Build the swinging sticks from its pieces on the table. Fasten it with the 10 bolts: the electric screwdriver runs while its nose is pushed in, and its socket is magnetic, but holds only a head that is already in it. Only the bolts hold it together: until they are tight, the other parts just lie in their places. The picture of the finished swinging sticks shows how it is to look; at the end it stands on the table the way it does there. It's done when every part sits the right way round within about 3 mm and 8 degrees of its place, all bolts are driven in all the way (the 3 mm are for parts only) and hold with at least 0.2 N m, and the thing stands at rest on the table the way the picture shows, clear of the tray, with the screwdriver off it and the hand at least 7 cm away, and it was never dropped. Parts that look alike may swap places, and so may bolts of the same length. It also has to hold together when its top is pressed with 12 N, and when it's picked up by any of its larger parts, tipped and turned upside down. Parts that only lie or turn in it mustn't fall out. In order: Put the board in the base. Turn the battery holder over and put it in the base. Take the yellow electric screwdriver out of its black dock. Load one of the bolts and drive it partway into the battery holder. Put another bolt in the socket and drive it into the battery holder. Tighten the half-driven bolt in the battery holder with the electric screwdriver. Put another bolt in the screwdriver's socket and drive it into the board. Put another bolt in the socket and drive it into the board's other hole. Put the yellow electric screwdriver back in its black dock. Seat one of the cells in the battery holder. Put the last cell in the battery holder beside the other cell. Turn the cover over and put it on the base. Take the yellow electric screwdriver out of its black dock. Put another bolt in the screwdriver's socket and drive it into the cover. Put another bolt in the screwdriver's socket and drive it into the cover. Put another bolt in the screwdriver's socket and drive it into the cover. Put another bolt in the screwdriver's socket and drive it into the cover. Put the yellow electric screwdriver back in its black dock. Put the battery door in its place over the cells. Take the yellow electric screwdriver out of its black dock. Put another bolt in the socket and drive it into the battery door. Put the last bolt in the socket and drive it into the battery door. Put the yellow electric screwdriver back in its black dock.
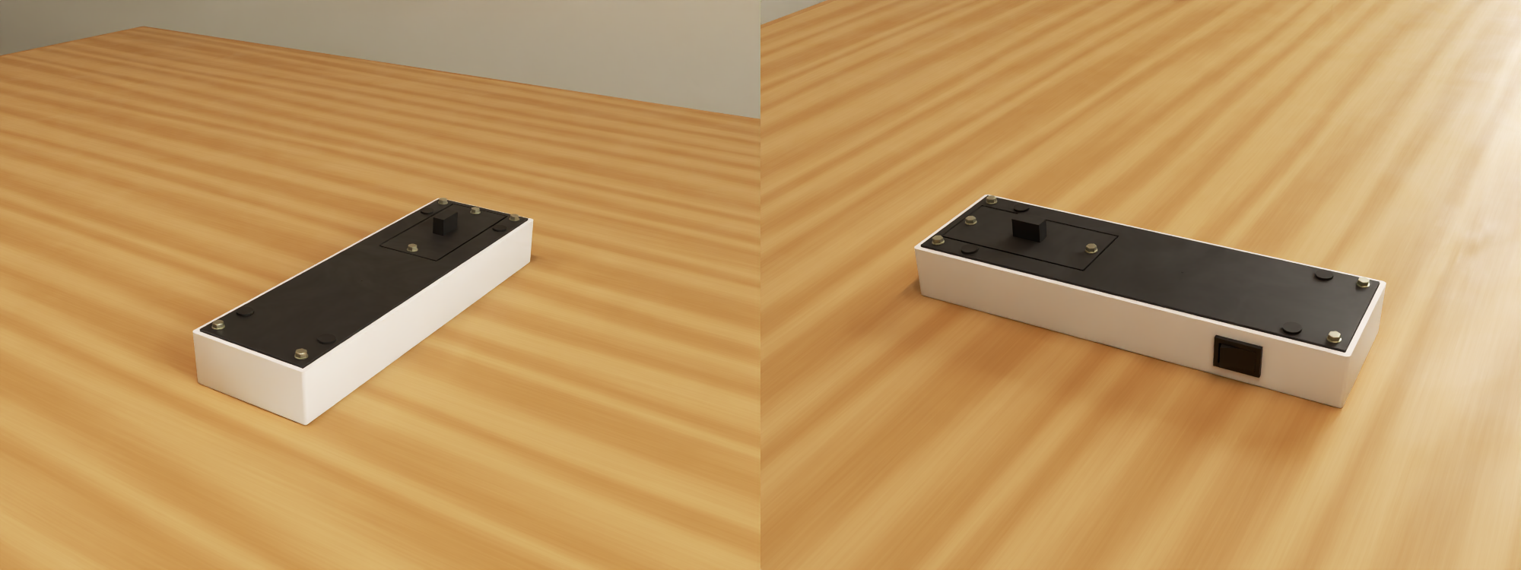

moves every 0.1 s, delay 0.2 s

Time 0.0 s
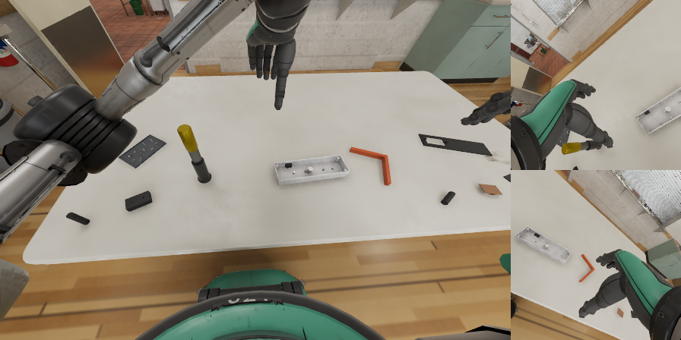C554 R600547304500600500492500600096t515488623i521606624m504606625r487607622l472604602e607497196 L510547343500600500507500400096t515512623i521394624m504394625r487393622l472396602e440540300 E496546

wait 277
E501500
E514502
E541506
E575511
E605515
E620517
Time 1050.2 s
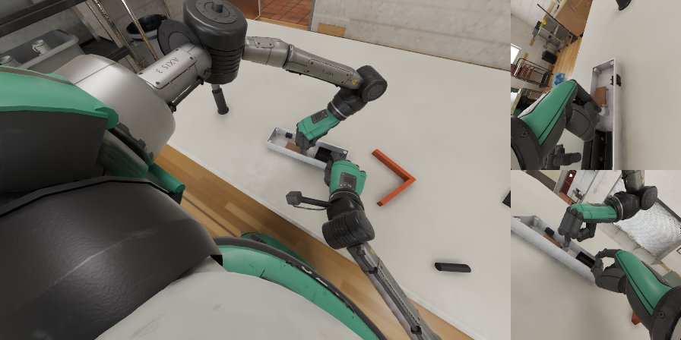C560 R543613311511591541537458583000t533578595i529610621m505540564r490538558l478537555e572595198 L530613338502599486600498505000t521456580i517449626m506456574r490460566l478461559e478534335 E535554

L500499500i500502500
L500497500i501506499
L499496500i501506498
L498496501
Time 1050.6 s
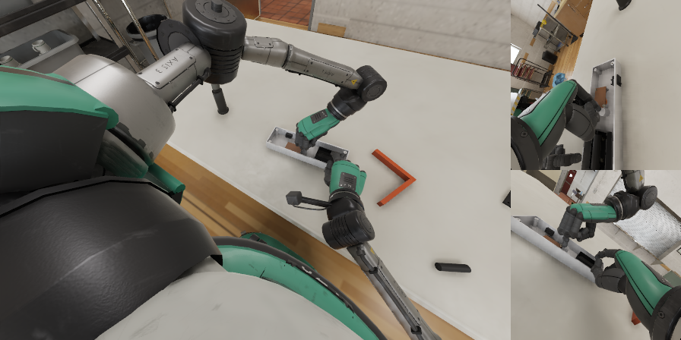C560 R543613311511591541537458583000t533578595i529610621m505540564r490538558l478537555e572595198 L529613338502599486600499505000t521456580i516446626m506456574r490460566l478461559e478534335 E535554

L496494503i500501500
L494492504e495490502
L491490506e494485503
L489490507
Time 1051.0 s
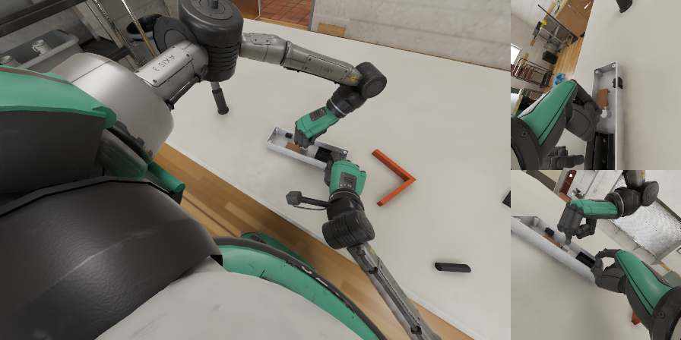C560 R543613311511591541537458583000t533578595i529610621m505540564r490538558l478537555e572595198 L528611339502599486600499505000t521456580i517453624m506456574r490460566l478461559e477533335 E535554

L491492506
L495496503
hold
R500500500 L500500500
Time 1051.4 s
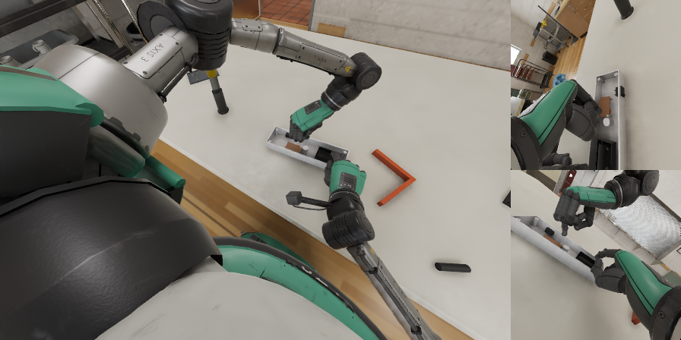C560 R543613311511591541537458583000t533578595i529610621m505540564r490538558l478537555e572595198 L525607341502599486600498505000t521456580i517452624m506456574r490460566l478461559e474528336 E535554

hold
hold
hold
hold
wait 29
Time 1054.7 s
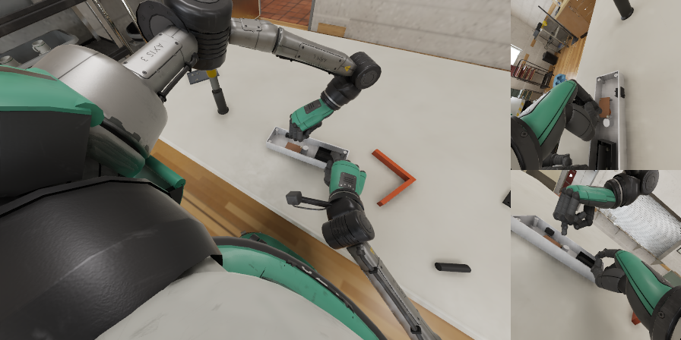C560 R543613311511591541537458583000t533578595i529610621m505540564r490538558l478537555e572595198 L525607341502599486600499505000t521456580i517452624m506456574r490460566l478461559e474528336 E535554

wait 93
Lt500499502i499498501
Lt500500514i498485504
Lt497515536i497465504
Lt495543541i498453500l501500500
Lt495554527i500457496
hold
Lt499518498
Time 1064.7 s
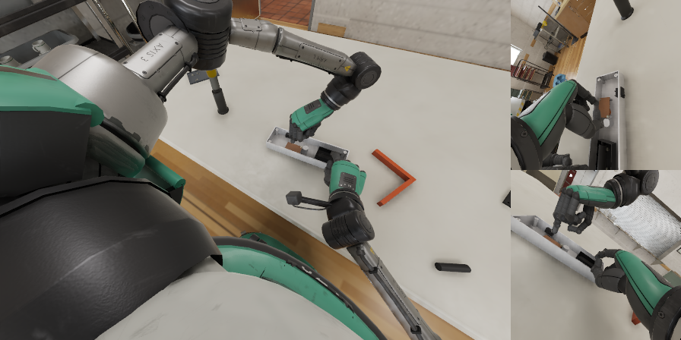C560 R543613311511591541537458583000t533578595i529610621m505540564r490538558l478537555e572595198 L525607341502599486600499505016t518470616i514421629m506456574r490460566l478461559e474528336 E535554

Lt500506498i500495498
hold
hold
Lt500501500
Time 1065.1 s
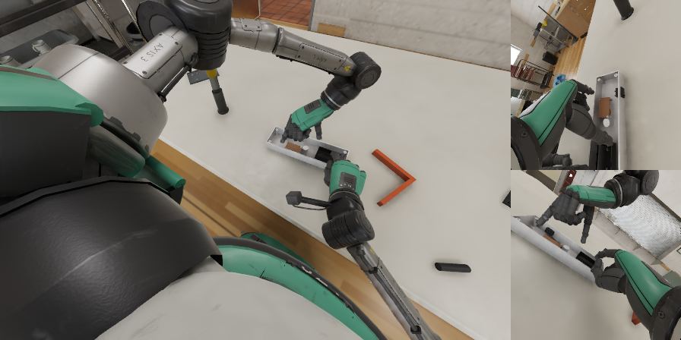C560 R543613311511591541537458583000t533578595i529610621m505540564r490538558l478537555e572595198 L525607341502599486600499505068t515510624i515396624m506456574r490460566l478461559e474528336 E535554

hold
hold
hold
hold
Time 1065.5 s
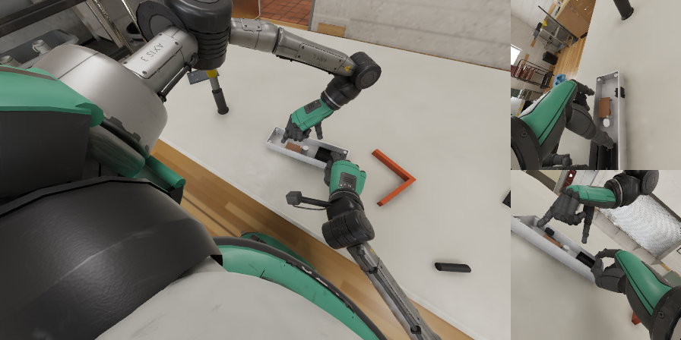C560 R543613311511591541537458583000t533578595i529610621m505540564r490538558l478537555e572595198 L525607341502599486600499505070t515512623i515399625m506456574r490460566l478461559e474528336 E535554

R500496500 L501500500500501500500
R499491500 L502499500500503499500i500499500
R501482500 L505498499499507499500
R503473501 L509497499499511498500t500493502i500507502m500500499
R509467503e509496512 L512497498499515498500t500483504i500517503m500500497r500499498l501499498
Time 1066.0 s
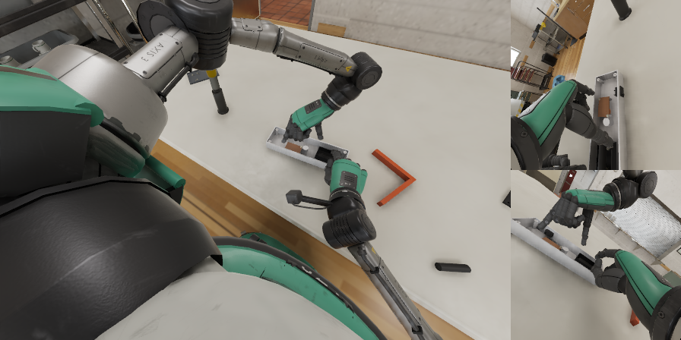C560 R543611311511591541537458583000t533578595i529610621m505540564r490538558l478537555e572595198 L525607341502599486600498502070t515512623i515399625m506456574r490460566l478461559e474528336 E535554

R517465506499498501500 L514497498499517498500t500470504i501530503r500500497
R528467508497497501500 L515497498498519498500t500471502i501528500m500500497r500500497l501499497
R536471510497496501500 L516496498498519499500t501471499i502526496m500500497r500500497
R540474511497496501500 L516496497498519499500t500511498i499492497m500500502r500500502l500500502
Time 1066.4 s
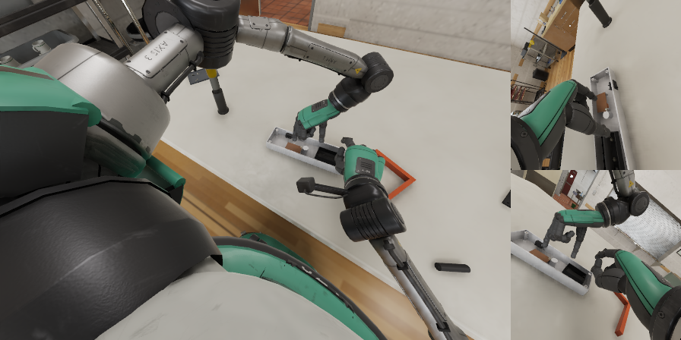C560 R546600312510591541537459583000t533578595i529610621m505540564r490538558l478537555e576594203 L529606341502599484599496484045t515496627i515416628m506456572r490460564l479460558e477527335 E535554

R543475510496496501500 L516496497499519499500t499512498i498482499m500501504r500499503l500501503
R543474508496496500500 L515496496499519499500t500496498i499499500
R543474506496496500500 L515496496499519500500t500495499i500502500m500500502r500500502
R543475504496495501500 L515496496499519501500t501495498i501510498m500499500r500501500
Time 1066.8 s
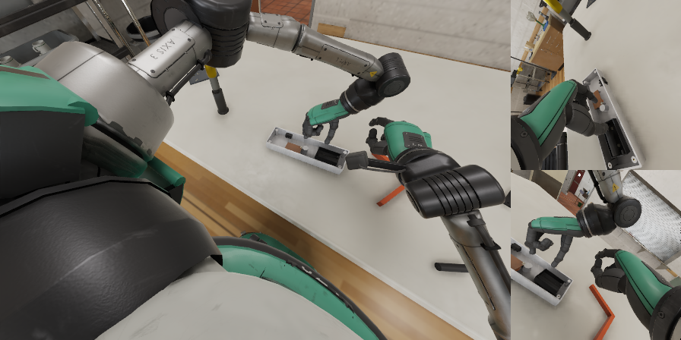C560 R564588317506593536532464588000t533578595i529610621m505540564r490538558l478537555e585588207 L536605340498598481589493456034t515488626i515421626m506457573r490459565l479461559e481526334 E535554

R543475501496495501500 L515496497499519501500t500501499i500498499m500499501r500501501
R543475497496495501500 L514496496499519501500i500499500
R542475495496495501500 L514496495499519501500i499498501e510492494
R541474491496495501500 L514496494499519502500t499495500i499504500
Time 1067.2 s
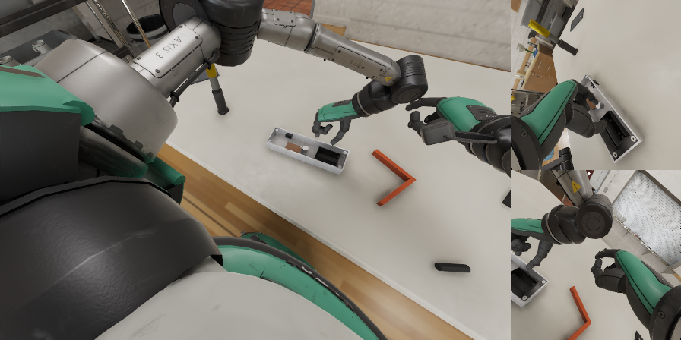C560 R581578318504595531526469592000t533578595i529610621m505540564r490538558l478537555e595580208 L542603338491598480574493434023t515480624i516428625m506456574r490460566l479461559e486525331 E535554

R540474488495494500500 L514496495500519502500t500494499i500506499m500500499r500499499
R539475483495494500500 L513496495500518502500t501484497i502515497m500500497r500500498l500500498
R537475480495494500500 L513496495500518503500t503473492i504525492r500500497l500500497
R534477476495495500500 L512496494500518503500t504468487i505531486m500500497r500500497l501500497
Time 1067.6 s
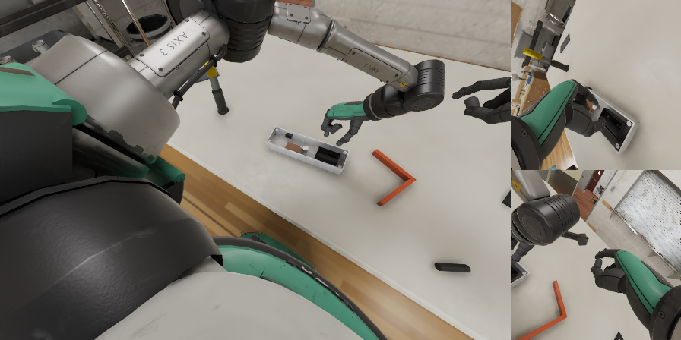C560 R598568314501597525518476595000t533578595i529610621m505540564r490538558l478537555e603571207 L547602336484597483555494416017t515475624i515432625m506456574r490460566l479461559e490522329 E535554

R532478473495495500500 L512496495501517503500t502478491i503520491m500500497r500500497l501499497
R530480470495495500500 L512496495501517504500t498515505i497485505m500500502r500500502l500500502
R529480467495494500500 L513496494501517504500m500501503r499499503l500501502
R526481464495494500500 L513496494501517504500l500501503
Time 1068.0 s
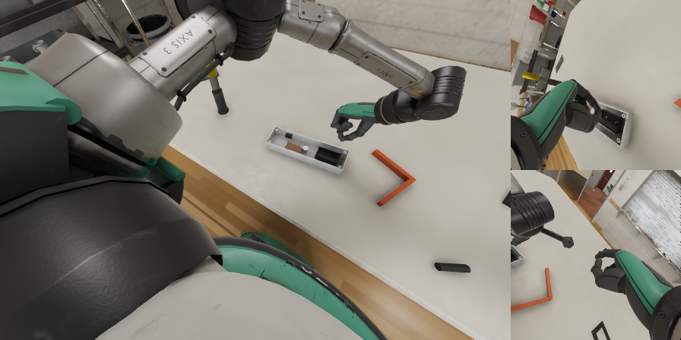C560 R611559304499598518511482598000t533578595i529610621m505540564r490538558l478537555e608563202 L552600335476596488533497406000t516458620i517448621m506456570r491460562l479460556e493520327 E535554

R523483461495495500500 L512497494501517505500m500500502r500500502l500500502
R519486459495495500500 L511497495501516505500
R517487458495495500500 L510497495501514504500
R515488458495495499500 L508497496501511503500
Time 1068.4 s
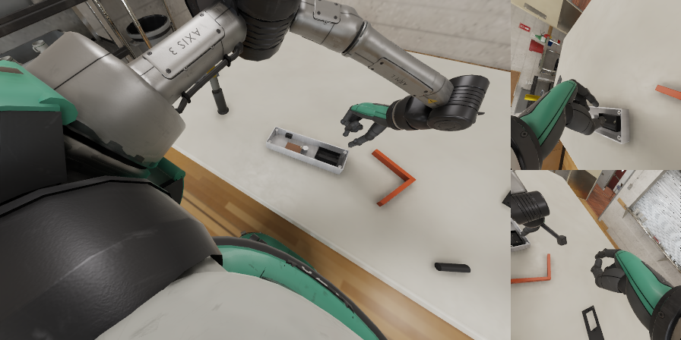C560 R622552289498599512504488599000t533578595i529610621m505540564r490538558l478537555e610557194 L557599333467594496509499400012t515473624i515434625m506457574r490460566l479461559e497519323 E535554

R513488457496496499500 L505499497501508502500
R510490455496496500500 L502499498
R508491453495496500500 L501499499500502500500
R507493456495496499500
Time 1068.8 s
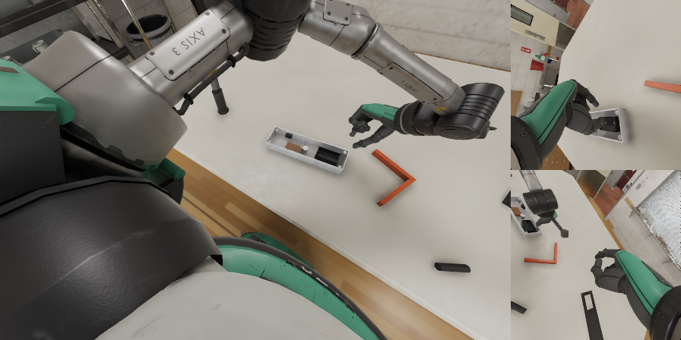C560 R627547274499600507498493600000t533578595i529610621m505540564r490538558l478537555e610552184 L560598332463593502496500400013t515473624i515434625m506457574r490460566l479461560e500518321 E535554

R507494460496496499500 L500500500500500500500
R505495469497497500500
R504497478497498500500e497499493
R502499488
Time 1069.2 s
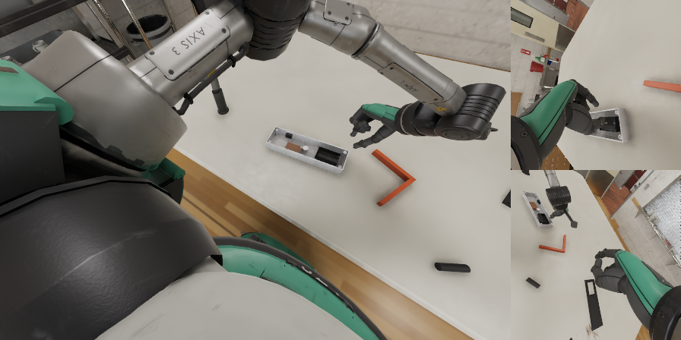C560 R631544254500600503491497600000t533578595i529610621m505540564r490538558l478537555e607552177 L560598331463593502494500400013t515473624i515434625m506457574r490460566l479461560e500518321 E535554

hold
hold
hold
hold
